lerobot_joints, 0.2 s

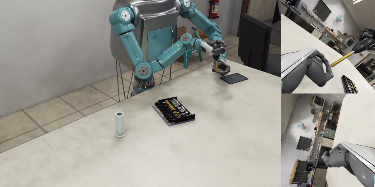R joints 37 -2 -48 110 -40 -63 164, 577 36 315, 73 62 27, 67 -62 -41, 0, tips 36 63 103, 20 34 72, 5 34 71. L joints 36 49 -58 106 60 2 76, 503 78 126, 7 -99 -14, -100 -8 5, 0, tips 19 -41 105, 20 -53 107, 6 -45 63. Torso joints 261. Base. Camera 1350 -1232 823, -65 58 -48, 67 75 0
{"right_j1.pos": 36.9, "right_j2.pos": -1.7, "right_j3.pos": -47.5, "right_j4.pos": 110.3, "right_j5.pos": -39.6, "right_j6.pos": -62.8, "right_j7.pos": 164.4, "right_grip.pos": 0, "right_thumb_x.pos": 35.9, "right_thumb_y.pos": 62.8, "right_thumb_z.pos": 102.6, "right_index_x.pos": 19.5, "right_index_y.pos": 34.4, "right_index_z.pos": 72.3, "right_middle_x.pos": 5.3, "right_middle_y.pos": 33.7, "right_middle_z.pos": 71.4, "left_j1.pos": 35.8, "left_j2.pos": 49.1, "left_j3.pos": -58.3, "left_j4.pos": 105.5, "left_j5.pos": 60.0, "left_j6.pos": 1.8, "left_j7.pos": 75.6, "left_grip.pos": 0, "left_thumb_x.pos": 18.7, "left_thumb_y.pos": -40.8, "left_thumb_z.pos": 105.4, "left_index_x.pos": 19.9, "left_index_y.pos": -53.1, "left_index_z.pos": 106.6, "left_middle_x.pos": 6.3, "left_middle_y.pos": -44.9, "left_middle_z.pos": 62.6, "t1.pos": 261.1, "forward.pos": 0.0, "left.pos": 0.0, "turn_left.pos": 0.0}

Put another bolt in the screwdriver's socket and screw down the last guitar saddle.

{"right_j1.pos": 36.9, "right_j2.pos": -1.9, "right_j3.pos": -47.5, "right_j4.pos": 110.4, "right_j5.pos": -39.5, "right_j6.pos": -63.1, "right_j7.pos": 164.2, "right_grip.pos": 0, "right_thumb_x.pos": 34.0, "right_thumb_y.pos": 65.4, "right_thumb_z.pos": 101.3, "right_index_x.pos": 21.7, "right_index_y.pos": 44.5, "right_index_z.pos": 56.3, "right_middle_x.pos": 5.6, "right_middle_y.pos": 44.4, "right_middle_z.pos": 57.7, "left_j1.pos": 31.4, "left_j2.pos": 47.5, "left_j3.pos": -50.9, "left_j4.pos": 107.8, "left_j5.pos": 58.5, "left_j6.pos": -6.3, "left_j7.pos": 75.0, "left_grip.pos": 0, "left_thumb_x.pos": 19.6, "left_thumb_y.pos": -45.8, "left_thumb_z.pos": 102.4, "left_index_x.pos": 20.5, "left_index_y.pos": -47.7, "left_index_z.pos": 103.3, "left_middle_x.pos": 6.2, "left_middle_y.pos": -44.7, "left_middle_z.pos": 63.2, "t1.pos": 261.2, "forward.pos": 0.0, "left.pos": 0.0, "turn_left.pos": 0.0}
